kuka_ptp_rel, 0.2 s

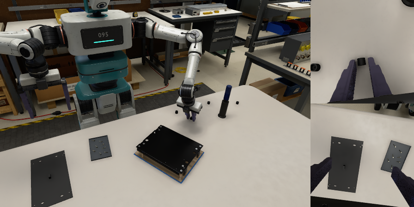R joints 119 67 -111 119 -77 90 -130, 379 -302 261, 0 0 -100, 0 100 0, 128. L joints 87 45 -124 87 -98 78 -14, 415 395 17, -21 37 -91, 87 50 0, 26. Torso joints 390. Base. Camera 1187 -244 782, -73 38 -57, 45 89 2

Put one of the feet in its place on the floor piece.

R: PTP_REL {A1 0.01, A2 -0.02, A3 0.00, A4 0.03, A5 0.00, A6 0.00, A7 0.05}
L: PTP_REL {A1 0.37, A2 1.53, A3 0.23, A4 1.24, A5 -0.32, A6 -1.04, A7 -0.26}
